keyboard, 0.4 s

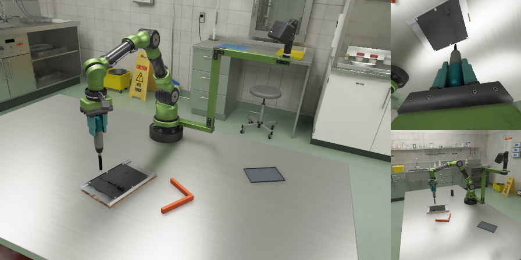R -310 488 939, -5 100 4, -71 0 -71, 31. Camera 703, 3 44 90, 100 -7 0

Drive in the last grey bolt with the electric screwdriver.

> d9 f6 w19 q4 x31
